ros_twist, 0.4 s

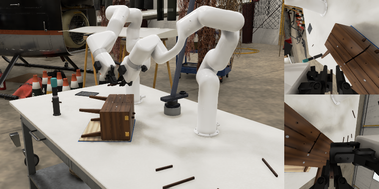R 404 10 265, 0 71 -71, 1 71 71, 8. L 368 42 265, 0 -71 -71, 0 71 -71, 20. Camera 1191 1366 635, -56 -78 -27, -81 58 -2

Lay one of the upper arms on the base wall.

right_twist: {linear: {x: 0.000, y: 0.000, z: 0.000}, angular: {x: 0.00, y: 0.00, z: 0.00}}
right_gripper: {position: 0.000}
left_twist: {linear: {x: 0.002, y: 0.052, z: 0.039}, angular: {x: 0.02, y: 0.00, z: -0.01}}
left_gripper: {position: 0.020}
